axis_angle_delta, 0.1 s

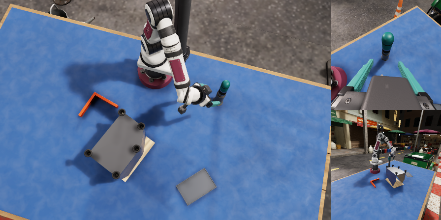R 109 276 185, -43 37 -82, 66 76 0, 74. Camera 560 228 1307, -29 -10 -95, -29 96 -1

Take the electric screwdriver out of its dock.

position: -1.1 0.4 -0.3; rotation: 0.61 0.74 0.26 4.6
